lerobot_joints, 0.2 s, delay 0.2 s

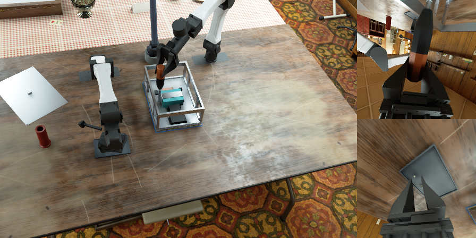R joints -2 57 42 82 90 -63, 529 -356 788, 0 -1 -100, -87 49 0, 23. L joints 54 -6 115 1 93 0, 333 -68 982, 59 -74 -34, 78 62 1, 34. Camera 1401 -410 2071, -58 25 -78, 29 95 9
{"right_j1.pos": -2.0, "right_j2.pos": 56.7, "right_j3.pos": 42.0, "right_j4.pos": 81.6, "right_j5.pos": 90.3, "right_j6.pos": -62.7, "right_grip.pos": 30, "left_j1.pos": 54.4, "left_j2.pos": -6.0, "left_j3.pos": 114.7, "left_j4.pos": 1.2, "left_j5.pos": 92.8, "left_j6.pos": 0.4, "left_grip.pos": 45}

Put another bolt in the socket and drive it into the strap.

{"right_j1.pos": -2.0, "right_j2.pos": 56.7, "right_j3.pos": 41.9, "right_j4.pos": 81.6, "right_j5.pos": 90.3, "right_j6.pos": -62.7, "right_grip.pos": 26, "left_j1.pos": 54.4, "left_j2.pos": -6.0, "left_j3.pos": 114.7, "left_j4.pos": 1.2, "left_j5.pos": 92.8, "left_j6.pos": 0.4, "left_grip.pos": 32}
